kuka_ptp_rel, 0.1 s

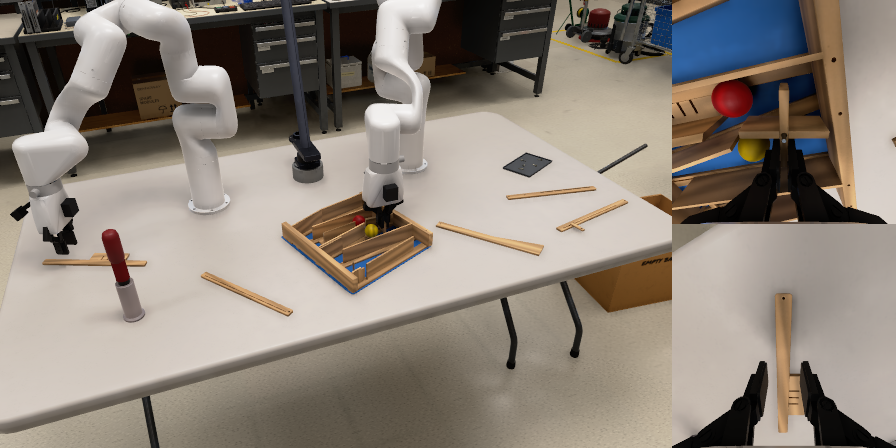R joints -23 8 -42 140 9 35 41, 227 -710 70, 0 0 -100, -92 39 0, 35. L joints 57 11 -22 136 8 35 -152, 417 86 57, -1 0 -100, 0 100 0, 7. Camera 1566 -414 833, -81 26 -53, 33 94 -4

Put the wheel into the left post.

L: PTP_REL {A1 -0.09, A2 0.05, A3 0.02, A4 0.21, A5 0.08, A6 -0.26, A7 -0.15}
L: GRIP(0.0)
